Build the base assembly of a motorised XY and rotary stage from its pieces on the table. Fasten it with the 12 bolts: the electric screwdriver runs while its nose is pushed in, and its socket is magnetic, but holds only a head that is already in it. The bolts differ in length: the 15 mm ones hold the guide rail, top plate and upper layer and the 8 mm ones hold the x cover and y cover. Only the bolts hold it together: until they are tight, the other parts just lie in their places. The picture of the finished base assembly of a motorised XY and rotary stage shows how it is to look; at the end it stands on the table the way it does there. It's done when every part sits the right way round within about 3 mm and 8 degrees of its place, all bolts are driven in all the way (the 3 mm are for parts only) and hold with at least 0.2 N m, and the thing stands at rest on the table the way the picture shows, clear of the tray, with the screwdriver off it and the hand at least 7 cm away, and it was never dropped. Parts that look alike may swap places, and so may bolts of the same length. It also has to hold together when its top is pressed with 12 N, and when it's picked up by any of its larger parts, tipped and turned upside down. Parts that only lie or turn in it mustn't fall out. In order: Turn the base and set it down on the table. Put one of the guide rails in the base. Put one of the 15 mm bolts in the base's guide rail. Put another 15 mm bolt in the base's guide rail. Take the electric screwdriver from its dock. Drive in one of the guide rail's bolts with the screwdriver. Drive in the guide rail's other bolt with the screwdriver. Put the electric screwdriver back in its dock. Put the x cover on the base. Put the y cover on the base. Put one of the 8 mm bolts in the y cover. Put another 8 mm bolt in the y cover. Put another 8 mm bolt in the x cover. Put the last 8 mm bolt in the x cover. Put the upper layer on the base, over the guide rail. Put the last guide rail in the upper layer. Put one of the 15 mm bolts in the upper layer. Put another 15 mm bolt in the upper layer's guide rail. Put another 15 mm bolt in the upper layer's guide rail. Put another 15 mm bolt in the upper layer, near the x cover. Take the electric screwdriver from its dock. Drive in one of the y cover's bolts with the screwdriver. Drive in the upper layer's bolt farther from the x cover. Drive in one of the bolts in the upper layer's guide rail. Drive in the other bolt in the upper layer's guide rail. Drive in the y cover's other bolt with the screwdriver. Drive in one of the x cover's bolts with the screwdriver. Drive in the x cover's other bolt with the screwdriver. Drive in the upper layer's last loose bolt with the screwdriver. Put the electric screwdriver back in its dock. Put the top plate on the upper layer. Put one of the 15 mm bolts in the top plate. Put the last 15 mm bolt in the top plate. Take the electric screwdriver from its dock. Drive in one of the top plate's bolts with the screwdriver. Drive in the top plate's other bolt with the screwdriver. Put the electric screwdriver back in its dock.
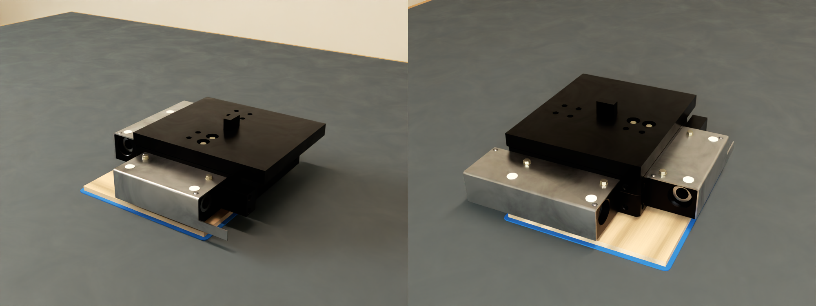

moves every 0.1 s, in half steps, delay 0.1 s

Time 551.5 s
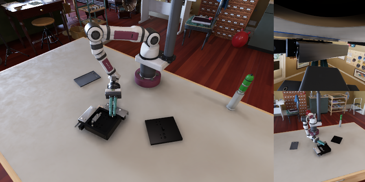C543 R474649368506514401600500506006

hold
hold
hold
hold
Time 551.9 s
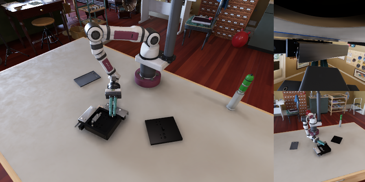C543 R474649368506514401600500506006

R499500498500500500515
R499500498500500500505
hold
hold
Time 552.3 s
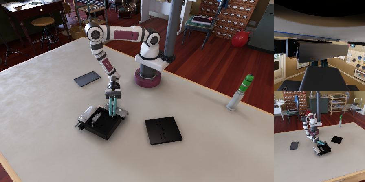C543 R473649367506514401600500506021

hold
hold
hold
hold
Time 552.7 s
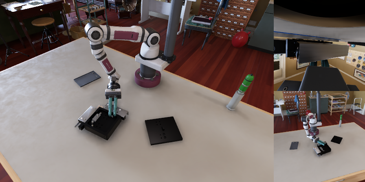C543 R474649367506514401600500506011

hold
hold
hold
hold
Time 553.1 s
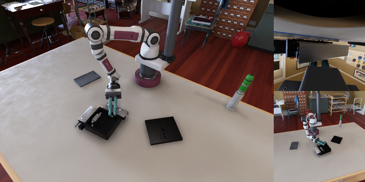C543 R474649367506514401600500506011

hold
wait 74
R501490502
R502474501
R517466495497490505539
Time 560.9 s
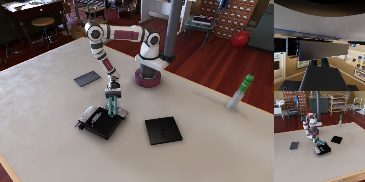C543 R474646368506514401600500506011

R543470485493472512500
R565476480489458520500
R576482481485450527500
R580484482482446531500
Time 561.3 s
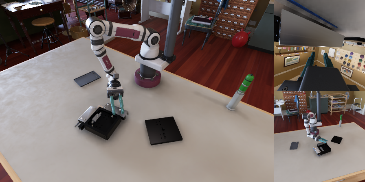C543 R486641364530511405594515531042

R581486484482444531500
R578488487482446531500
R574490490480448531500
R570490491478448532500
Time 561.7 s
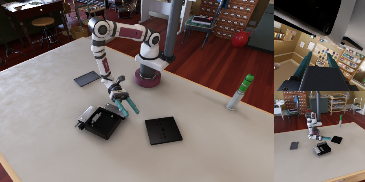C543 R502638361562510422569540560050

R569490493476446532500
R565490495476448532500
R563490495476450530500
R564490497476450530500
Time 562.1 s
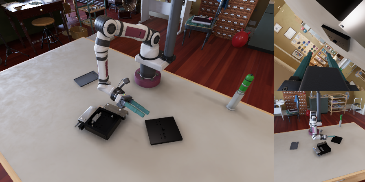C543 R516636359584517449530564571050

R563492500473450529500
R563494500473448527500
R561492500473450527500
R561490502472450525500
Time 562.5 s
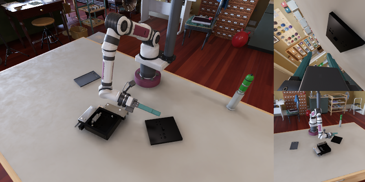C543 R530635359593529479489579560050

R562490504472450525500
R561490507472450523500
R559492507469448522500
R559492507469448520500
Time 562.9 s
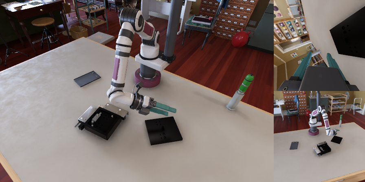C543 R542633360589545506455584532050

R559492507470448520500
R561492508470448520500
R561492508470448518500
R562490510469448516500
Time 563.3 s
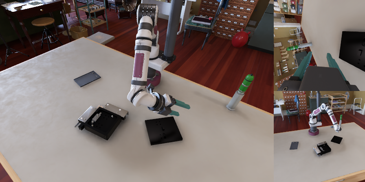C543 R557631361572563529438577486050

R562492512469448514500
R562492512469448514500
R562490512468448512500
R564490516470446511500
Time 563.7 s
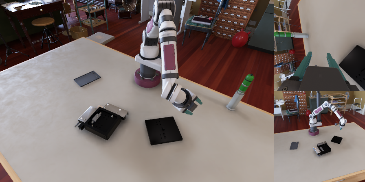C543 R571629364551578537444562445050

R565490520470446511500
R568490523469446509500
R568492525469446507500
R566492526471446507500
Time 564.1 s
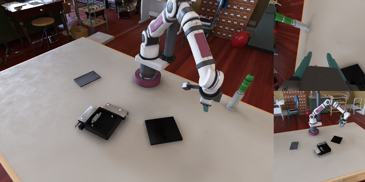C543 R584627368531588535465545418050

R566492524471446507500
R567490528471446507500
R568490531471446507500
R569490535470444505500
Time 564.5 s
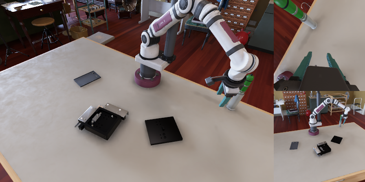C543 R598625373513596524501524403050

R567490536472444504500
R563490535472446504500
R561490534474450504500
R551492528480458502500
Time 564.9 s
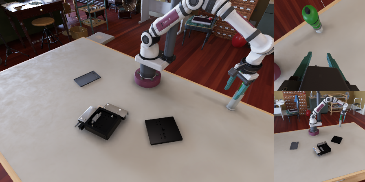C543 R613623381502600506539505408050

R536494520486470502500
R522496512492482500500
hold
hold
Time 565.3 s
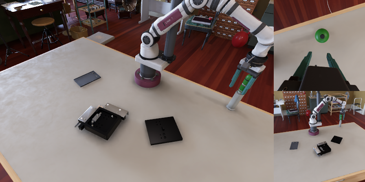C543 R618622384500600499553499415050

hold
R500500500500500500500
hold
hold
hold
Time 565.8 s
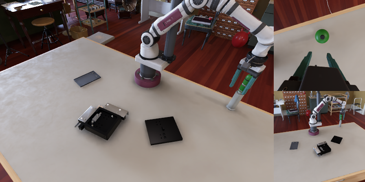C543 R618622384500600499553499415050

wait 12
R508504506
R519508513
R529512518
R536514522
R534512521
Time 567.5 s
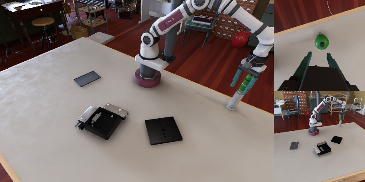C543 R623624387500600499553499415050

R523506514
R517502509
R515500508
R516498510
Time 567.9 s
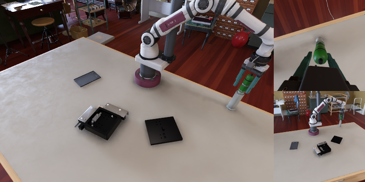C543 R628625390500600499553499415050

R518498511
R516500510
R513500509
R509500508
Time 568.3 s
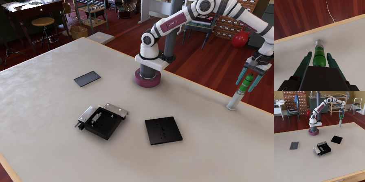C543 R631625392500600499553499415050

hold
hold
R500500500500500500460
R500500500500500500460
R500500500500500500460
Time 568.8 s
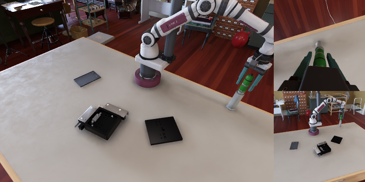C543 R632625393500600499553499415050

hold
R500500500500500500466
hold
hold
hold
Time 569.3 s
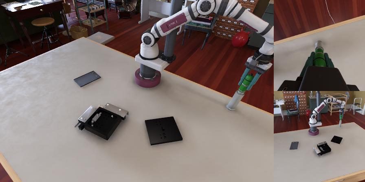C543 R632625393501600498553498415031

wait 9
R500496500
R500480500
R500458500
R500430500
R500412500
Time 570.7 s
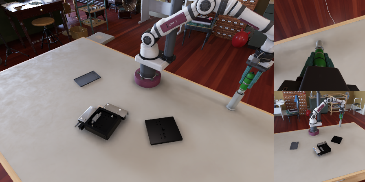C543 R632619393500600499553499415031

R500406500
R499408498
R496416495500502500500
R487430485500506500500
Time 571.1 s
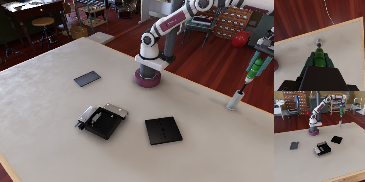C543 R632597392500600499552499415031

R466462456500518500500
R445490429500530500500
R431506419501534502500
R425508418499534502500
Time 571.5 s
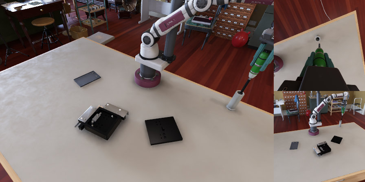C543 R621593380500600499536499407031

R422508422498534501500
R418506425498534501500
R414506430499534502500
R408506432499534502500
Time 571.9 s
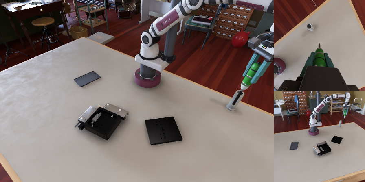C543 R606595366500600499515499401031

R407508436501534502500
R405510441501534502500
R404508446499534502500
R401504451499536502500
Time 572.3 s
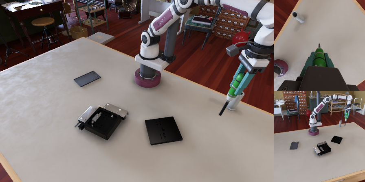C543 R586597353500600500489500401031

R400502455499534502500
R400502460498534501500
R397504463498534501500
R395506465501534502500
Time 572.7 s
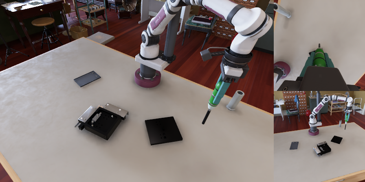C543 R564598344500600499464499407031

R393506470501534502500
R390506475501534502500
R388508482499534502500
R387510487499534502500
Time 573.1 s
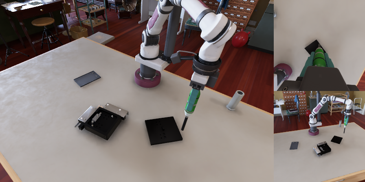C543 R538600338500600499440499420031

R386508491501534502500
R385510493501534502500
R388510497501534502500
R392508502501534502500
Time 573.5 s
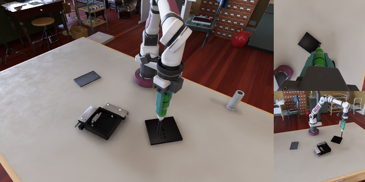C543 R517602337500600500424500435031

R392506508501536502500
R393506514499536502500
R393508520499534502500
R394510524501534502500
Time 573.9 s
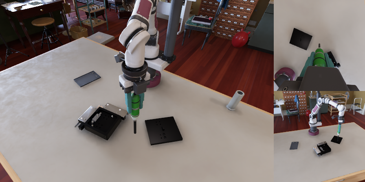C543 R491604340499600499408499460031

R396510528502536501500
R395508532501536502500
R394510537501536502500
R395510541501534502500
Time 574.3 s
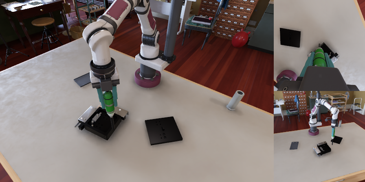C543 R471606346500600500402500482031

R397508546501534502500
R400508549501536502500
R408506553501534502500
R420506552501530504500
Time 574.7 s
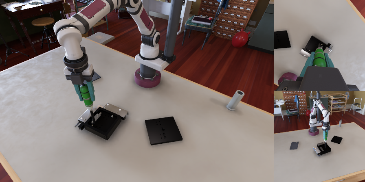C543 R450608356500600500400500508031

R446514535502520501500
R472522519502510501500
R490520507501504502500
R498512501
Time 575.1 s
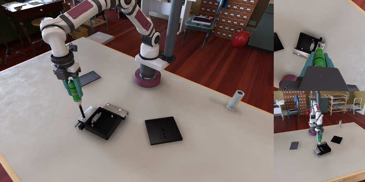C543 R440611363499600501402499520031

hold
hold
hold
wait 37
R502502499
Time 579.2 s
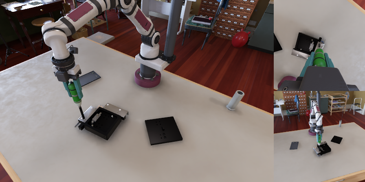C543 R440612363499600501402498520031

R506506500
hold
hold
hold
